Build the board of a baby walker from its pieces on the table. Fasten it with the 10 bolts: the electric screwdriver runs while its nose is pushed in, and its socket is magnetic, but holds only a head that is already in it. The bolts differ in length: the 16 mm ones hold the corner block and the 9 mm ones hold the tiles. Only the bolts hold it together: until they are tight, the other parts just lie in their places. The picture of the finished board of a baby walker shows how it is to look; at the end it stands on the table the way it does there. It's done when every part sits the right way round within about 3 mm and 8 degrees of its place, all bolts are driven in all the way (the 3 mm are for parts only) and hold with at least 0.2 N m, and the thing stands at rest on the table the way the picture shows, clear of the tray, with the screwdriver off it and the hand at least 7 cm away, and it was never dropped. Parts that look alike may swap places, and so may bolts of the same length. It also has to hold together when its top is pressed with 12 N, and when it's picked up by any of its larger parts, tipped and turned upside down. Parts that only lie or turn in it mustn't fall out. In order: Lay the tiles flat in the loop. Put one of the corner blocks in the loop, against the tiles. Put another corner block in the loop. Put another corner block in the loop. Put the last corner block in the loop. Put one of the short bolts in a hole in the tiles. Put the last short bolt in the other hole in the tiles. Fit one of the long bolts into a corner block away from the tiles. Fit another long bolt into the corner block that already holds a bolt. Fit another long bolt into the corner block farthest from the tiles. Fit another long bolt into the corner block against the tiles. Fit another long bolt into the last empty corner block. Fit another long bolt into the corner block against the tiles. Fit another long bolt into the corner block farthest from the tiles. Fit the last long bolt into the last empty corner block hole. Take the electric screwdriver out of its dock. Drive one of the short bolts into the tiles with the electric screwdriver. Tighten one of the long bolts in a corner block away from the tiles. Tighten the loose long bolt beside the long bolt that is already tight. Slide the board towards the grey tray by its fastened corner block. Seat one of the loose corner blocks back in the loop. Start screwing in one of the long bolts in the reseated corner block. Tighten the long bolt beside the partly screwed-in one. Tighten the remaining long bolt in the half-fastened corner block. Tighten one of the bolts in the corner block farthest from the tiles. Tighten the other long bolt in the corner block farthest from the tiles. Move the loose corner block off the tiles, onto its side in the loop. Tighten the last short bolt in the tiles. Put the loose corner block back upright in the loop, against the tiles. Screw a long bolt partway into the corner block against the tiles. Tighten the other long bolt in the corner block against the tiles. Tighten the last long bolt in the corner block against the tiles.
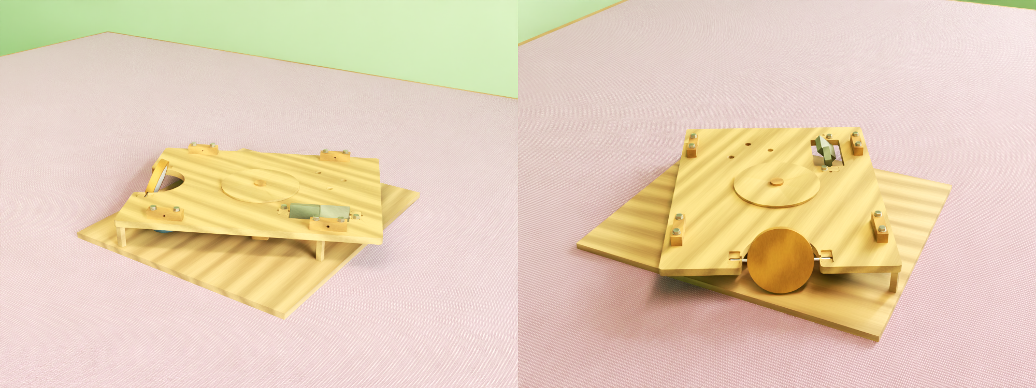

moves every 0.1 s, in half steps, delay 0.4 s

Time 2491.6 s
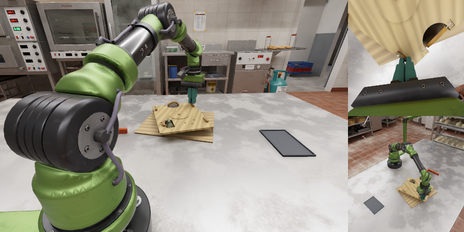C526 R516571425501600500415501552006e486495356

R501498496501580499500
R501498496501574499500
R501498496500560500500
R500498497500542500505
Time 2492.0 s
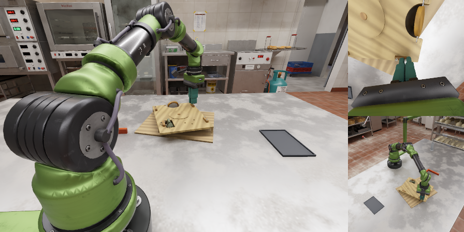C526 R516571425500600500458500591006e484495356

R500498497500522500500
hold
R500498500
hold
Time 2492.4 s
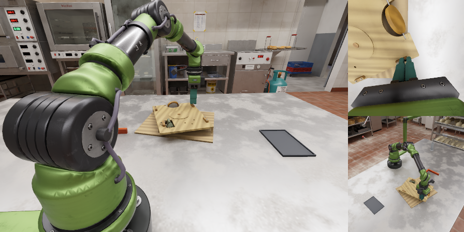C526 R517571424501600500510500600006e482494357

hold
R501502499500494500500
R500502500500480500500
R500500503500462500500
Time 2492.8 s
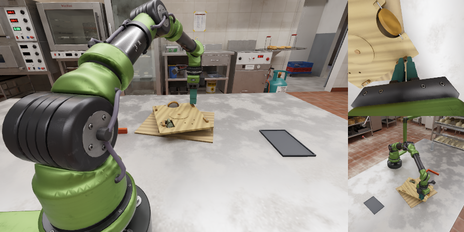C526 R517570424501600500520500598011e482494357

R499500504500442500500
R499500504500426500500
R499500504500420500500
R499500504500420500500
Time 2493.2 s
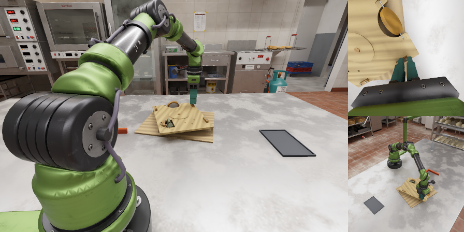C526 R517570424501600500513500599011e482494357

R499502504500420500500
R500502503500420500500
R499500501499420499500
R496498502499420499500
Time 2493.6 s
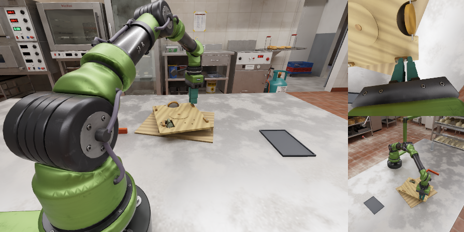C526 R516570425501600500464500593011e484494356

R496498502500420500500
R496498502500420500500
R494500503500420500500
R496500502500420500500
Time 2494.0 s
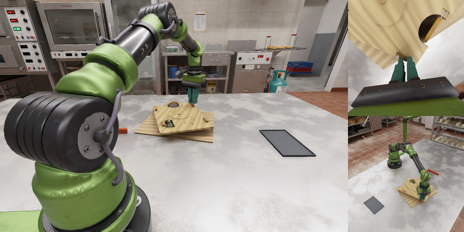C526 R516571425501600500418500558011e486494355

R496502499500422500500
R494502497499420499500
R496500499499420499500
R496500499500420500500
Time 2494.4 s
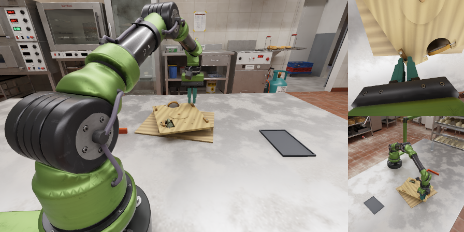C526 R515570426501600500400501502011e488494355

R497500497499420501500
R497500497499420501500
R498500496500420500500
R498500496500420500500
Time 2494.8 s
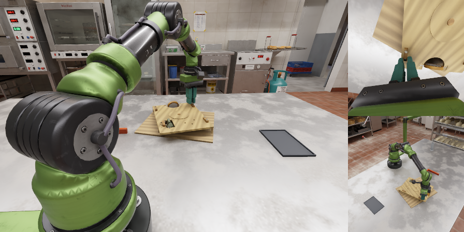C526 R514571425501600500416501446011e490494354

R498500496500420500500
R500502494500420500500
R501500496500420500500
R500500497500426500500
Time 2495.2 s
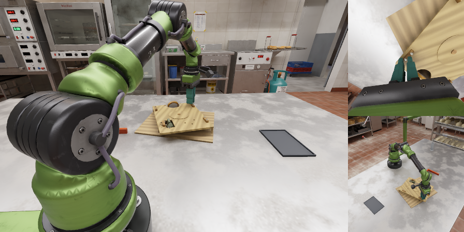C526 R514571425500600500460500408011e492493353

R501500496500440500500
R501498499500458500500
R501498499500480500500
R500500500500494500500
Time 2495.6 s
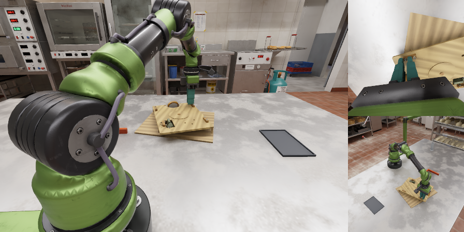C526 R513571424500600500518500402011e494493351

R500500500
hold
hold
hold
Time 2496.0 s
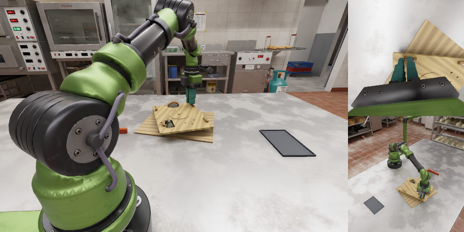C526 R514570423500600500548500412011e495492351

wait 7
R500500500500500500497
hold
hold
hold
R500500500500500500497
hold
R500500500500508500500
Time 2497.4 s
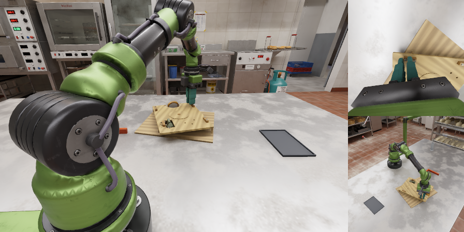C526 R514570423500600500548500412011e495492350

R499500501500522500500
R500500503500542500500
R499500504500562500500
R499502504500576500500
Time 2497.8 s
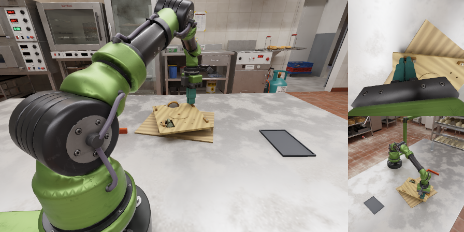C526 R514570423500600500548500412006e495492350

R499500504500580500500
R502500504500580500500
R502500504500580500500
R502502504500580500500
